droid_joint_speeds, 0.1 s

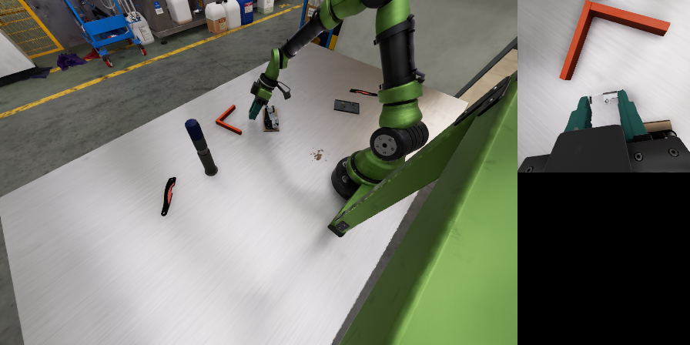R joints 18 36 16 101 15 43 -81, 475 46 52, 19 41 -89, 71 -69 -16, 38. Camera 29 451 532, 38 -38 -84, -70 -71 0

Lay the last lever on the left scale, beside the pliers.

[0.03, 0.32, 0.26, -0.35, -0.42, 0.22, -0.81, 0.62]
